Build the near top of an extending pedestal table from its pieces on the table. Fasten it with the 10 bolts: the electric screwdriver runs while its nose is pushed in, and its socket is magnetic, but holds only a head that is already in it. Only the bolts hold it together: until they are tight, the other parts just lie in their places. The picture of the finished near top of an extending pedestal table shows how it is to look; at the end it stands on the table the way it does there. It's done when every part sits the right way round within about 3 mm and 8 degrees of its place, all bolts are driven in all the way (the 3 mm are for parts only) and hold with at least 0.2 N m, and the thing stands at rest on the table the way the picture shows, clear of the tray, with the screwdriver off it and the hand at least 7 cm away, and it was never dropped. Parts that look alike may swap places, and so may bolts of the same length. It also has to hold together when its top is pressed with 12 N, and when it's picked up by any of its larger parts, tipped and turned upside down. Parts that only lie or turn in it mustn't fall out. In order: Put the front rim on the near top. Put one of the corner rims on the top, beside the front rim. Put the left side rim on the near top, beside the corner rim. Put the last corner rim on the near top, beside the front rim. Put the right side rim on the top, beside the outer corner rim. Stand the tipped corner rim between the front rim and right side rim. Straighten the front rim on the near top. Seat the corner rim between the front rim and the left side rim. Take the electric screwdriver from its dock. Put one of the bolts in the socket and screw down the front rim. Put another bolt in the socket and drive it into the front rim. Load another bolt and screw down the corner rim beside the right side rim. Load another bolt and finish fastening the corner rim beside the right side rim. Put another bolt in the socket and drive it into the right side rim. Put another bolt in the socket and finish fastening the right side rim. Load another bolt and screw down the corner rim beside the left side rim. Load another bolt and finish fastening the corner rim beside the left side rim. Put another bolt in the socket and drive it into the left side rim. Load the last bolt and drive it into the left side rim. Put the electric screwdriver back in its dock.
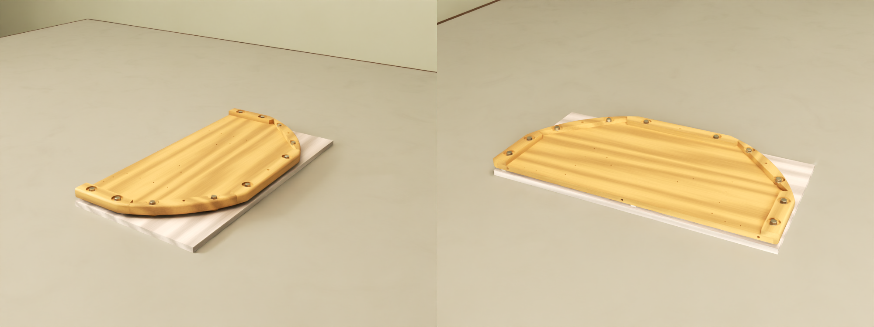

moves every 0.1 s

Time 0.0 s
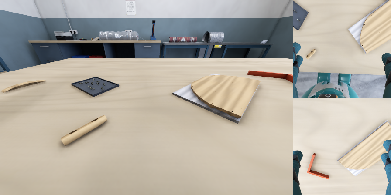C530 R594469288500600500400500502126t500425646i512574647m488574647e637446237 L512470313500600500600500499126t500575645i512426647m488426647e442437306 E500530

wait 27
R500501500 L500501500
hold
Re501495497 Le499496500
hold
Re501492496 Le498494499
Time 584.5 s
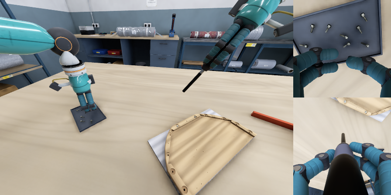C536 R545522322458591508447483417019t500483644i512519646m488518646e602480251 L439569324500600500457500590011t500515629i512487631m488487631e383493276 E512536

hold
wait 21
L499503500500498500500t500499500i500502499m500502499
L497507501500496500500t500496498i500504498m500504498
L497511501500495500500t500493496i500507496m500507496
L497513501500495500500t500489493i500510495m500510495
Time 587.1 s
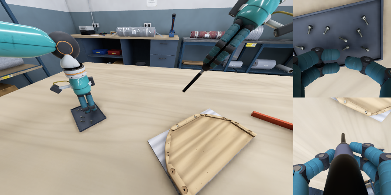C536 R545522322458591508447483417019t500483644i512519646m488518646e602480251 L438571324500600500453500588004t500511628i512490629m488490629e384495276 E512536

L498512501500497500500t500490495i500509496
L498509501t500494498i500505498m500505498
L499505500t500507505i500494504m500494504
Lt500507505
Li500492505
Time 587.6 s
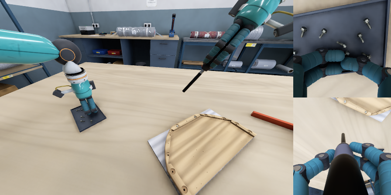C536 R545522322458591508447483417019t500483644i512519646m488518646e602480251 L437575325500600500451500587000t500509627i512494627m488492629e384497275 E512536

Lt500503502i500492505
Li500496503m500497502
Lt500502502i500496503
Lt500502502m500497502
Lt500502502m500497502
Lt500502502m500497502
L499502500i500496503m500497502
L498502501t500502502
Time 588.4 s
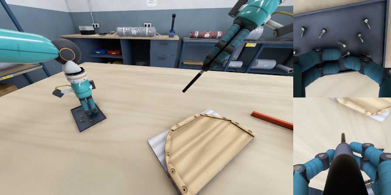C536 R545522322458591508447483417019t500483644i512519646m488518646e602480251 L437575325500600500451500587004t500511629i512490630m488490630e384496275 E512536

L498502502t500502502
hold
L499503501t500502501
Lt500501501i500499502m500500501
Lt500495500i500505500m500505500
hold
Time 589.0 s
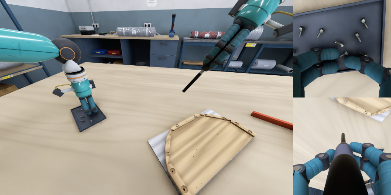C536 R545522322458591508447483417019t500483644i512519646m488518646e602480251 L437575326500600500451500587006t500511630i512488631m488488631e384496276 E512536

Li500506499m500506499
Lt500497500i500505500m500505500
Lt500499499i500502499m500502499
Lt500496497i500503498m500503498
Lt500493496i500505497m500505497
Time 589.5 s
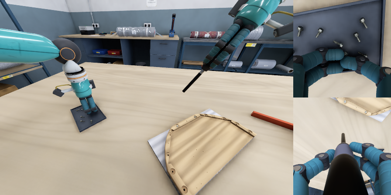C536 R545522322458591508447483417019t500483644i512519646m488518646e602480251 L436575326500600500451500587000t500506628i512495629m488495630e384496276 E512536

Lt500494496
Lt500497498i500503499m500502499
Rt500529484 Lt500500499i500501500m500500501
hold
hold
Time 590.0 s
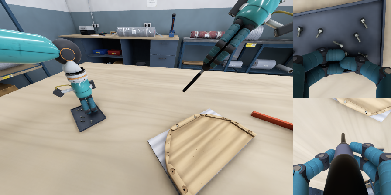C536 R545522322458591508447483417019t500483644i512519646m488518646e602480251 L436575326500600500451500587000t500505628i512495629m488496629e384496276 E512536

hold
Lt500498500
hold
hold
Lm500501500
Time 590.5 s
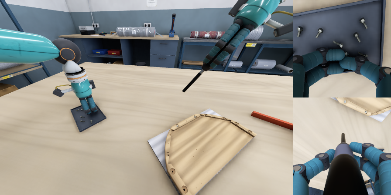C536 R545522322458591508447483417019t500483644i512519646m488518646e602480251 L436575326500600501451500587000t500505628i512495629m488496630e384496276 E512536

hold
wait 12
R498502500 L500497499
R496507501499500501500 L500491500
R495509501 L503482501500496499500i500502500
R496508501 L507476500499491497500
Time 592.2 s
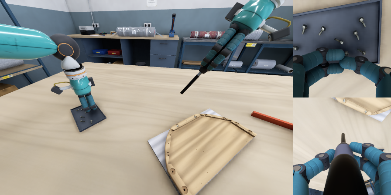C536 R543524322457590507447482417019t500483644i512519646m488518646e601481251 L437571326501600500448500586000t500505629i512495630m488496630e384495276 E512536

R497505500500499500500 L516480499497481493500
L525490498496471490500t500498499
L530497499494465488500
L530497500491464487500m500502499
L530497500489464487500
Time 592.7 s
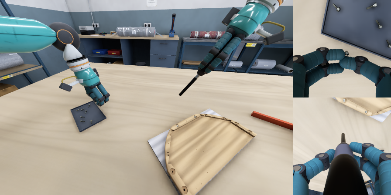C536 R543526322457590507448482417019t500483644i512519646m488518646e600482252 L451565325521598496414520546000t500505629i512496630m488496630e385498276 E512536

L531498500488464488500t500497498i500502499
L531498500486465489500
L530497501484466489500t500496498i500503499m500503499
L531497501482466489500i500503498m500503498e510511501
L532497499481467489500t500496497
